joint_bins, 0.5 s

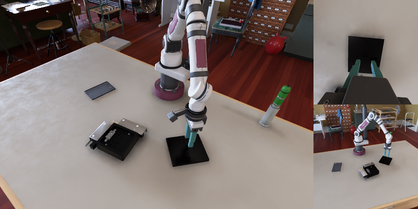R joints -45 35 106 -12 45 -104, 281 280 76, 1 1 -100, 68 73 1, 32. Camera 693 424 652, -59 -43 -68, -60 80 1

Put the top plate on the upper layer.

128 145 132 135 104 134 101
